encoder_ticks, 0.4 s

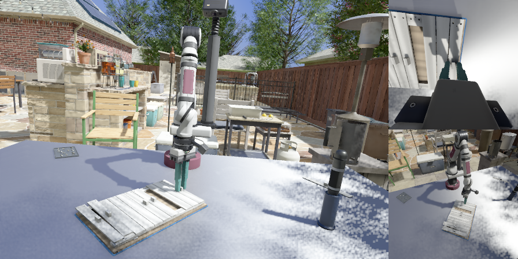R joints -3 32 127 -6 25 128, 310 17 34, -1 0 -100, -75 66 0, 17. Camera 1064 57 396, -98 -1 -21, -3 100 7
2014,2414,3494,1979,2327,3507,17

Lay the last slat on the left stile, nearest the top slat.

1961,2352,3508,1988,2383,3484,21
